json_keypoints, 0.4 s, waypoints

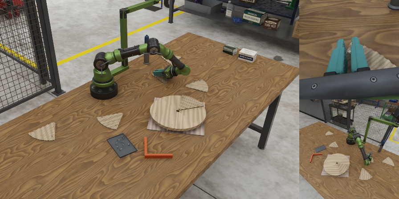R 111 365 29, -91 -22 -35, -23 97 0, 13. Camera 1272 -1065 1079, -53 63 -57, 76 65 2
{"arm": {"points": [220.5, 391.4, 70.3, 114.8, 349.3, 28.8, 107.1, 381.5, 28.9]}}

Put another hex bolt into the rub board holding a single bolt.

{"arm": {"points": [240.0, 356.4, 96.6, 133.0, 323.2, 49.9, 128.8, 359.0, 48.2]}}
